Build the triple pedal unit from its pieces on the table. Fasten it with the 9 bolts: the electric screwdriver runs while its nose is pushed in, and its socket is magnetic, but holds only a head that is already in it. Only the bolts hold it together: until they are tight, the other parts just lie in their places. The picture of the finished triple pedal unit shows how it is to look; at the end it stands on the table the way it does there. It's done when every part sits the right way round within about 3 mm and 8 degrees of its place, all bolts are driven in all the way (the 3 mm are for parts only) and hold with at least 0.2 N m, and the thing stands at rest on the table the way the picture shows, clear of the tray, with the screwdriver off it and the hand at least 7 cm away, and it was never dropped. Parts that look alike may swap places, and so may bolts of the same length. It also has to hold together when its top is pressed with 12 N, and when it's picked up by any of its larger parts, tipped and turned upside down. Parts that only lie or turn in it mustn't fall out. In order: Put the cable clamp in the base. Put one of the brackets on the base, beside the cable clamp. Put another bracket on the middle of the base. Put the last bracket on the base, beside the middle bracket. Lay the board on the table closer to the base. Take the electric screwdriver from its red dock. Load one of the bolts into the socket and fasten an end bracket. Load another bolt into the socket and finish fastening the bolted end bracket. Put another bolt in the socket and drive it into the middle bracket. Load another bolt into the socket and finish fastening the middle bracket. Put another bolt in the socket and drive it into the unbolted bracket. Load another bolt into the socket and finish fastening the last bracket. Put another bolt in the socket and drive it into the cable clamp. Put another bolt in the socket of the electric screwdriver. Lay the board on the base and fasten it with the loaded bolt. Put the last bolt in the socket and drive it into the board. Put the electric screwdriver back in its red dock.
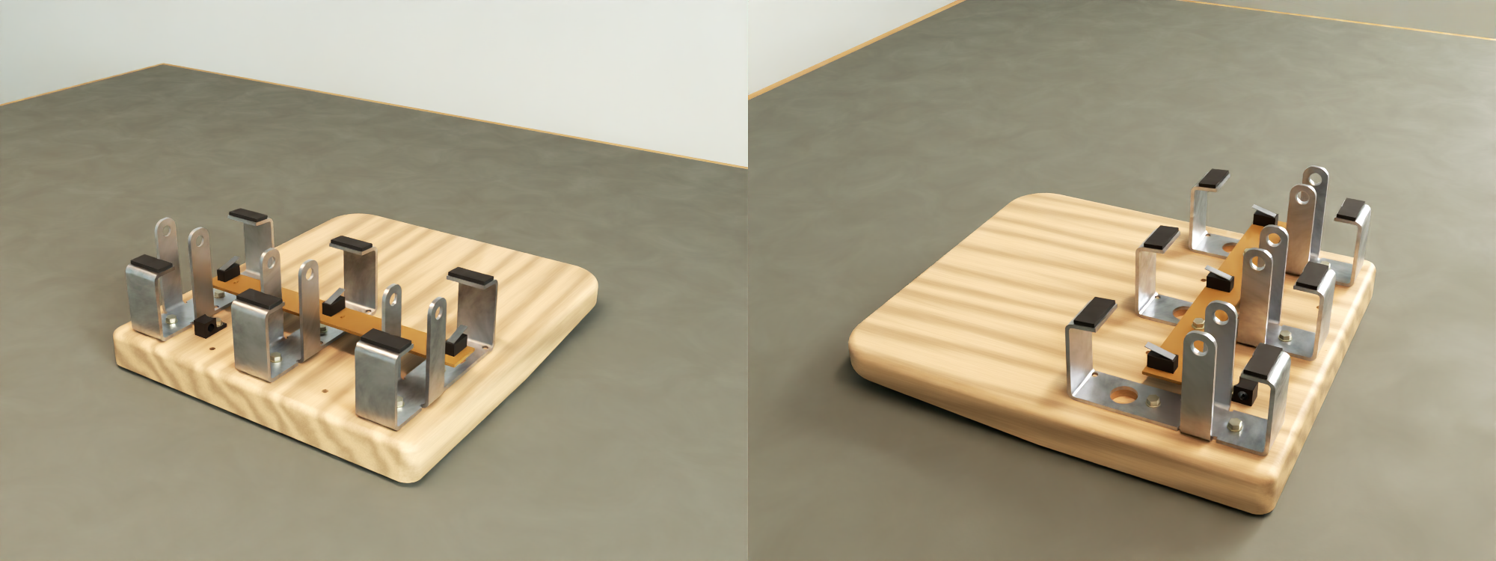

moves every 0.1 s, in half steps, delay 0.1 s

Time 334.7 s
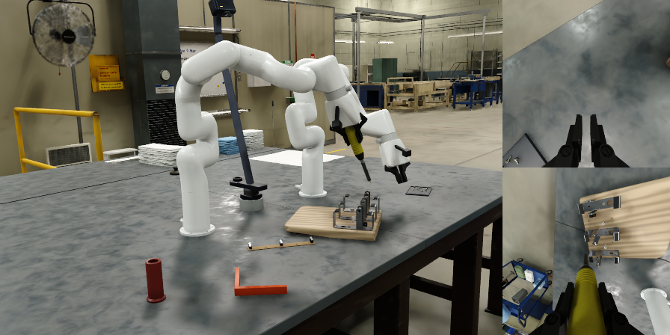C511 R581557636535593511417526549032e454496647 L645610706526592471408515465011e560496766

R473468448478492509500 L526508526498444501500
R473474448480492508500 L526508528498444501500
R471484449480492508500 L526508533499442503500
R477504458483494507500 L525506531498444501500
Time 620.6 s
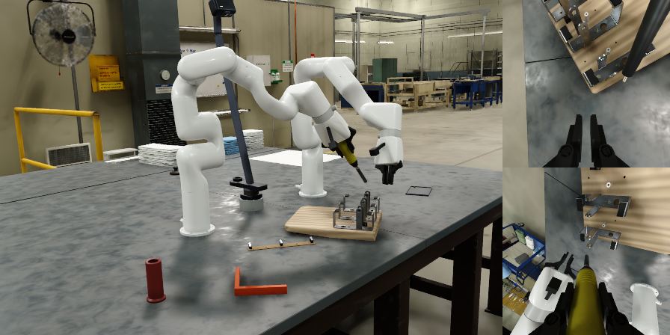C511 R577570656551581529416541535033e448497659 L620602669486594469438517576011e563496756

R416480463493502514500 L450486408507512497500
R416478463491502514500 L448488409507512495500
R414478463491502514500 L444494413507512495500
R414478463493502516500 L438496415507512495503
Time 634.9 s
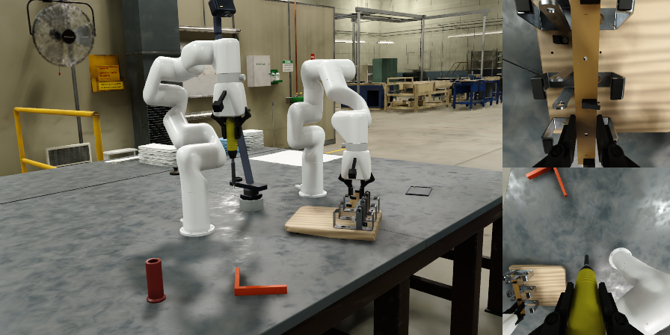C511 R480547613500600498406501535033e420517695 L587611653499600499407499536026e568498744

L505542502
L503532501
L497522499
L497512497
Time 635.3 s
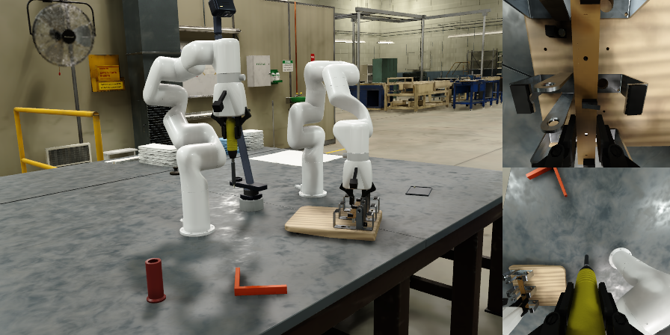C511 R480547613500600498406501535033e420517695 L588619653499600499407499536026e571500740

L497508499
L500506500
L500508500
hold
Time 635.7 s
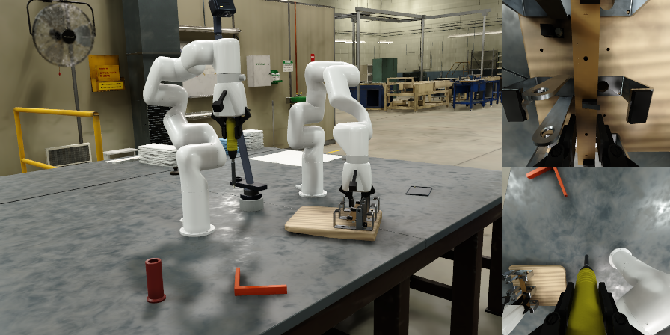C511 R480547613500600498406501535033e420517695 L588621653499600499407500536026e572500738

hold
hold
hold
hold
L500500500
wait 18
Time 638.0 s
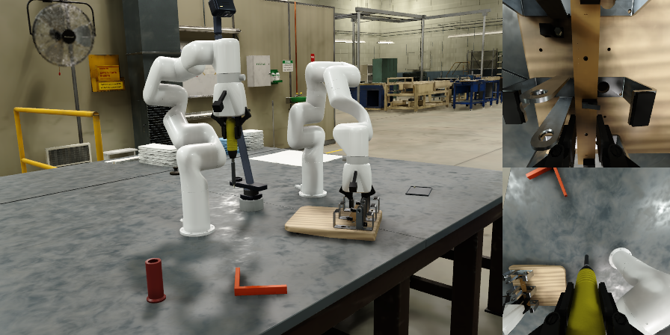C511 R480547613500600498406501535033e420517695 L588621653499600499407500536026e572500738

hold
hold
hold
hold
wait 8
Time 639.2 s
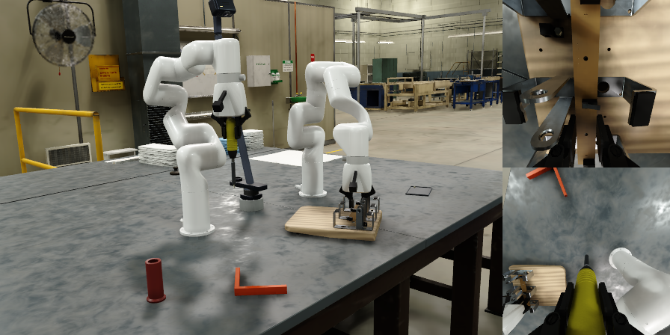C511 R480547613500600498406501535033e420517695 L588621653499600499407500536026e572500738

hold
hold
hold
hold
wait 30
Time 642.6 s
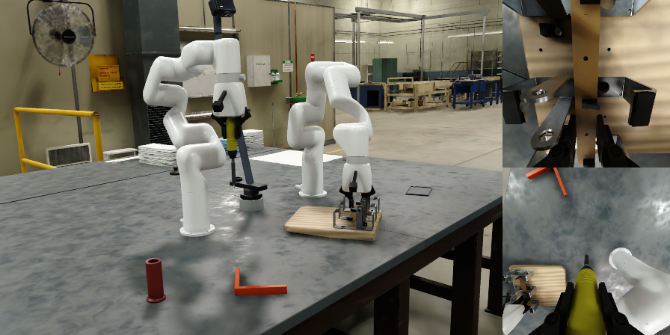C511 R480547613500600498406501535033e420517695 L588621653499600499407500536026e572500738

hold
hold
hold
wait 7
L500500500500500500514
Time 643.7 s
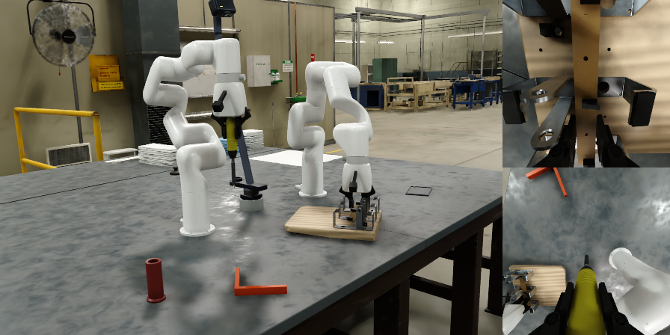C511 R480547613500600498406501535033e420517695 L588621653499600499407500536026e572500738

L500500500500500500511
hold
hold
hold
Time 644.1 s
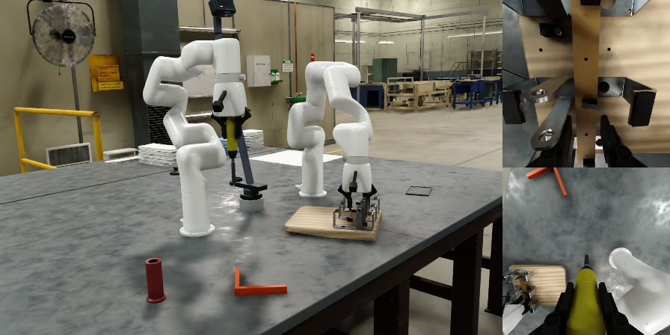C511 R480547613500600498406501535033e420517695 L588621653499600499407500536037e572500738

hold
R506496498 L500494500
R516494491 L500478500
R531494486499500498500 L502460499
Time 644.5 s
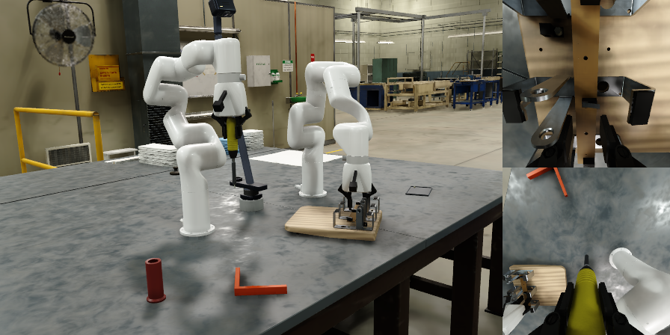C511 R481546613500600498406501535033e421517694 L588621653499600499407500536037e572500738

R545492482499500496500 L501448502
R559492481497500497500 L506438509502500499500
R565492480497500497500 L517430521
R574492481496498495500 L533434540504502499500
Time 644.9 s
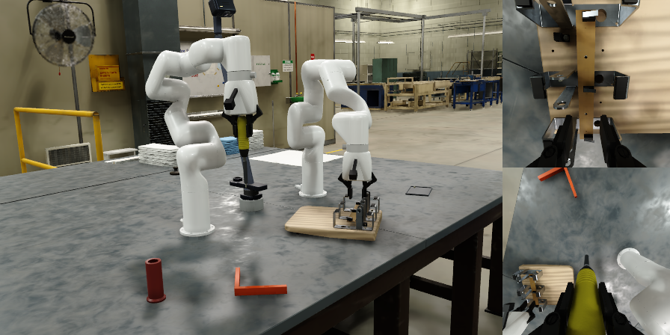C511 R491545609502600496406503535033e424512690 L588609654500600499407500536037e568498744

R576492485498500494500 L548458561
R582496491498500494500 L559478578506504500500
R583502497498500494500 L565488582506504500500
R583504503498500494500 L563492582506504498500
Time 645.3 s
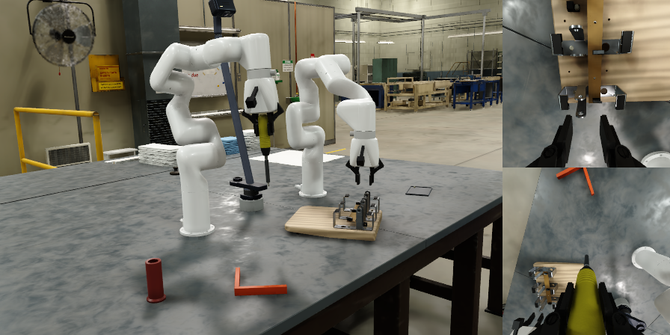C511 R507545606505600495406507535033e430506683 L599600667501600501408500538037e563496755

R581508509498500494500 L567494587506504498500
R576508513 L566494585506506498500
R576510517499500496500 L565498582506504498500
R580512522499500496500 L565502582506504498500
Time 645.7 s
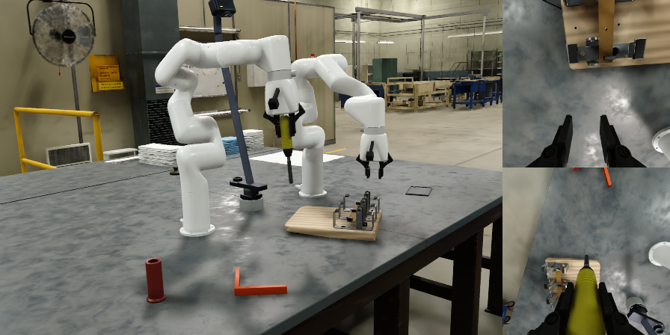C511 R524546608508600494407509535033e435502676 L613599685502600505409500542037e558496764

R577512525498500494500 L562502581506504498500
R577514530498500494500 L563502582506504498503
R573514531498500494500 L562504579506504498503
R574516533 L565508577505504496491
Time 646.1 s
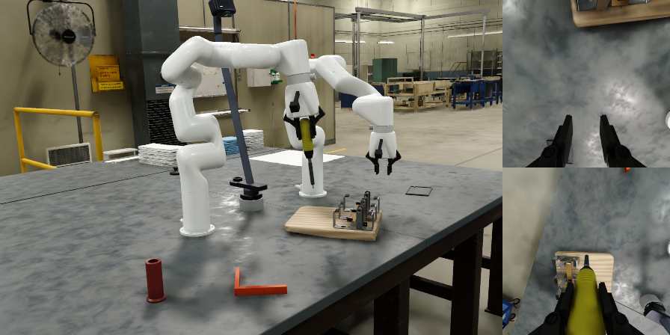C511 R541550614511599493407513535033e440499670 L626600703504600508410500544037e556496768

R569518537499500496500 L565512577505504496500
R567520544500500496500 L567514581506504498481
R563518550500500494500e523496482 L564516578506506498500
R559518550 L564516578505504496489
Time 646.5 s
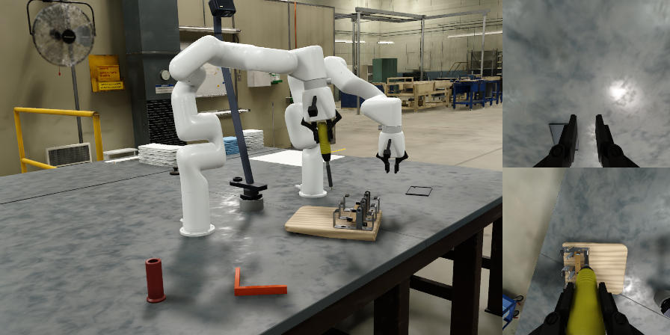C511 R556554623513599492407515535033e446497663 L640602720505599511412500547021e557496768

R554524549499498496500 L562518581505504496500
R550530545499500496500 L565520582505504496495
R545538538500500496500 L563524576505504496500
R538544530 L563526576506504498500
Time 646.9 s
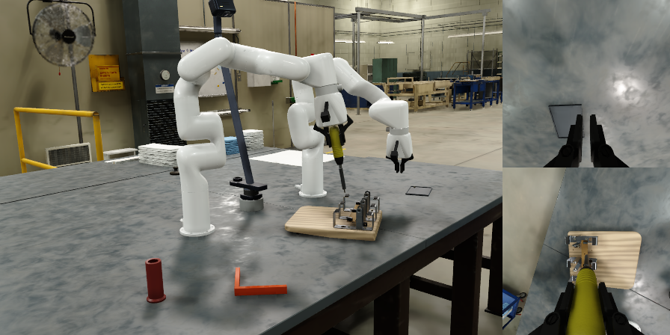C511 R567560633516598492408518534033e451497657 L654606737508599514413500550011e562496766

R525550514499500498500 L562524574505504496500
R516554507 L564526580505504496500
R508548499 L560530579505504496500
R506538498 L558534576505506496500
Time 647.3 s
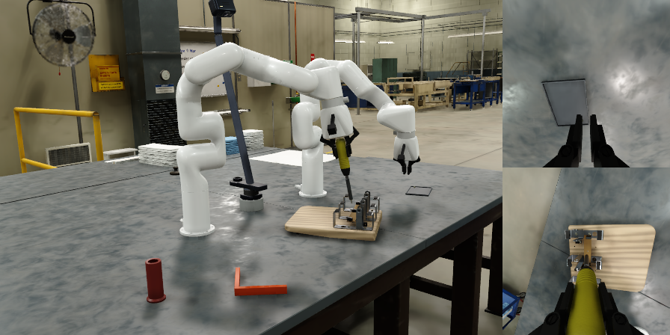C511 R572571636517598492408519534033e455497648 L666612753510598517415499553010e572496762

R504530499 L558540576
R504520499 L558540569503504497500
R504514499 L554536565502504495500
R504512499 L546530555503504497500
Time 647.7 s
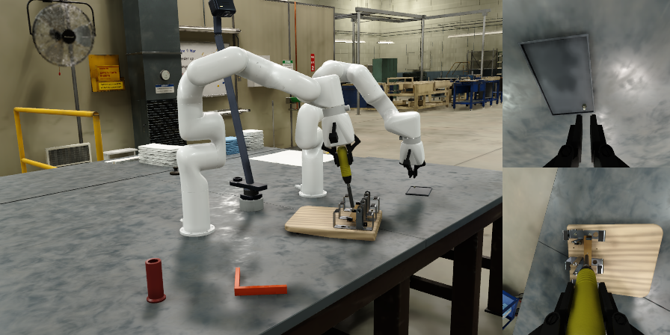C511 R573577635517598492408519534033e457497645 L679620769512597520417499555010e585499757

R504510499 L536522542503502497500
R502508499 L524514523
L513506512
hold
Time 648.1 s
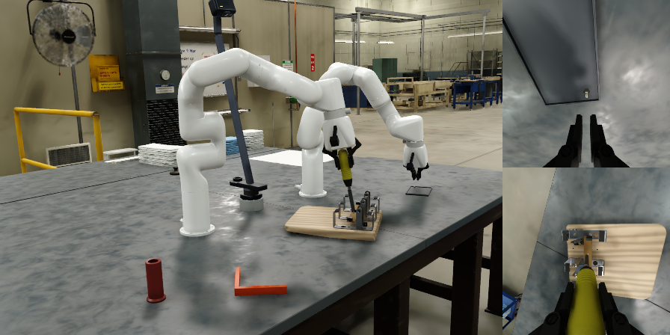C511 R574579635517598492408519534033e459497642 L685624777514597521417500556010e594503756

L501498497
hold
hold
hold
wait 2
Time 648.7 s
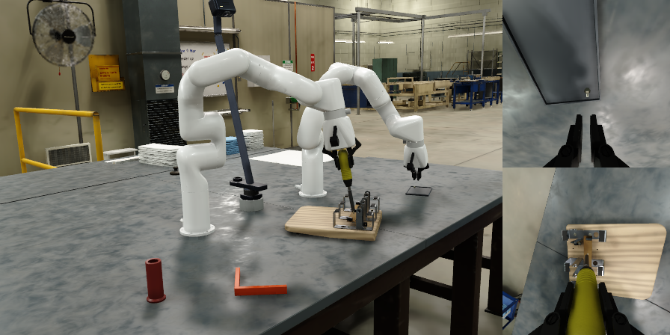C511 R574579635517598492408519534033e459497642 L685624777514597521417500556010e594503756

hold
hold
hold
hold
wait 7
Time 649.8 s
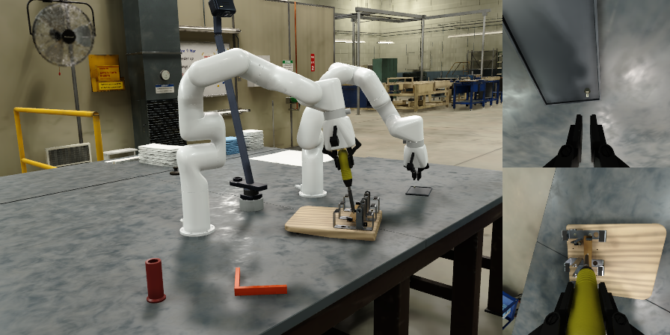C511 R574579635517598492408519534033e459497642 L685624777514597521417500556010e594503756

hold
hold
hold
hold
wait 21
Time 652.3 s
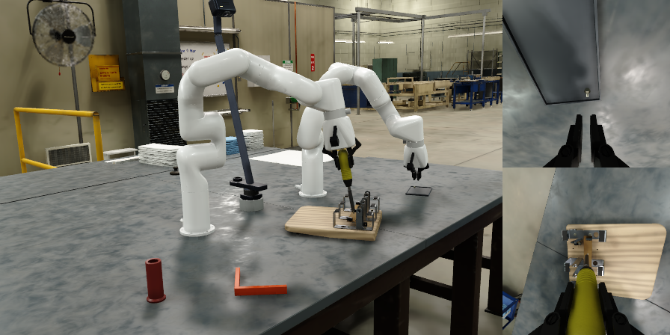C511 R574579635517598492408519534033e459497642 L685624777514597521417500556010e594503756

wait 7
R499502498 L499504498
R499506498 L495510493
R499510498 L492518490500498500500
R500508500 L491522488500496500500
R500504500 L492524490
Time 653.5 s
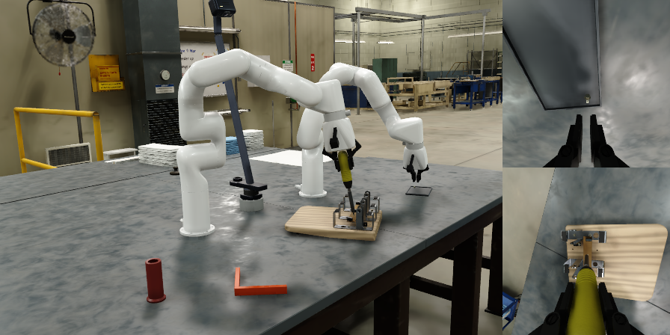C511 R573581635517598492408519534033e459497642 L684627776514597521417500555010e595504756

R500502500 L495522493
L501516497
R498500501 L502512499
L500510500
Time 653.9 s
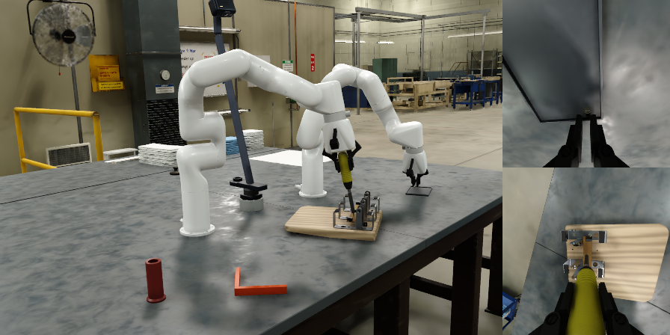C511 R573581635517598492408519534033e459498642 L684631775514597521416500555010e597505754

R496502501 L500508500500500500489
hold
R496502500
hold
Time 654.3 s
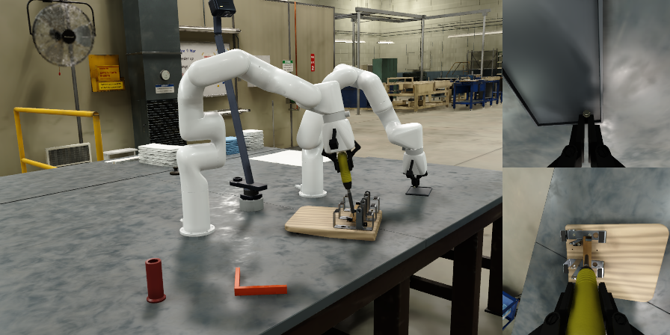C511 R573581635518598491408519534033e459497643 L683632775514597521416500555004e598506754

hold
R502496499
R502498499
hold
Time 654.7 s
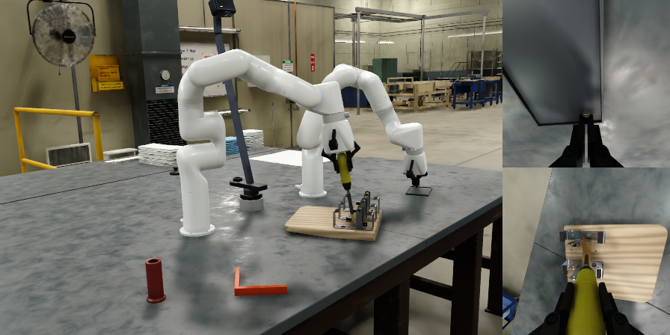C511 R573582635517598492408519534033e459497642 L684632775514597521416500555003e598506754

hold
hold
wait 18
R503500501
R503504501
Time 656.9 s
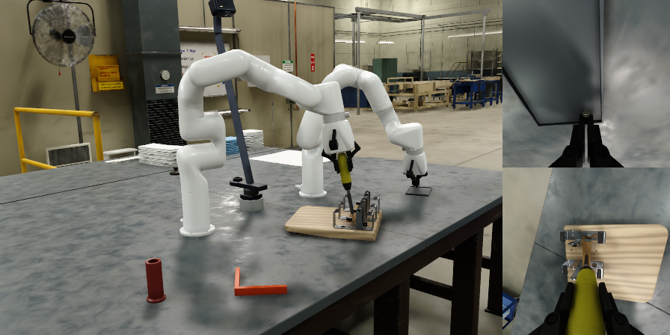C511 R573582635517598492408519534033e459497642 L684632775514597521416500555003e598506754

R503504501
R503504501
hold
hold
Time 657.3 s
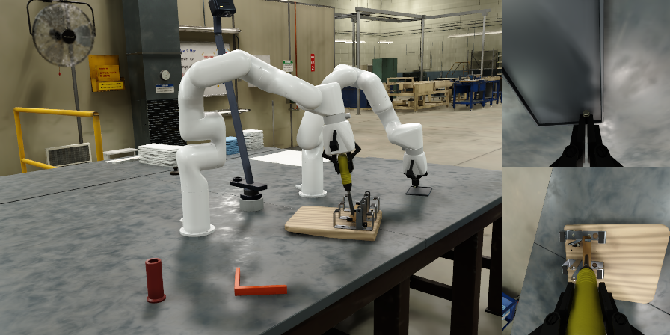C511 R573583635517598492408519534033e459498641 L684632775514597521416500555003e598506754

R498500501
R497500503
hold
R497500503
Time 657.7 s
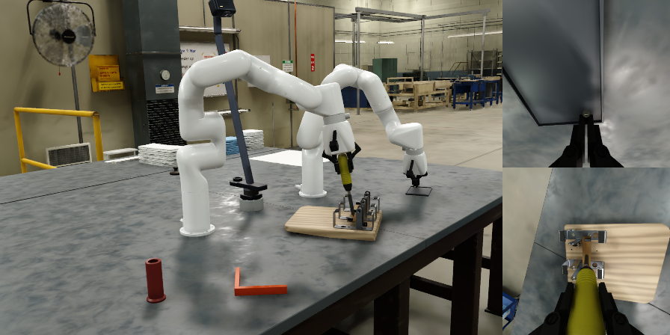C511 R573583635517598492408519534033e459498641 L684632775514597521416500555003e598506754

R497500499
hold
hold
R500500500
